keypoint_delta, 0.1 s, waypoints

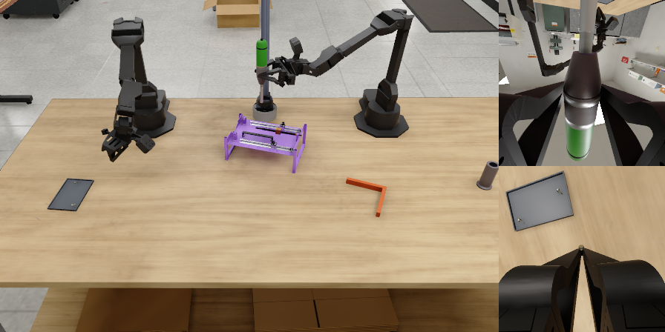R -457 863 1111, -38 93 -1, 26 11 96, 2. L 29 659 1324, -96 -8 -26, 26 0 -97, 36. Camera 956, -1 63 78, 100 1 0

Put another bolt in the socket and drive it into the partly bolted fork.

R549496524477484476466484468 L499495509495502516503502497
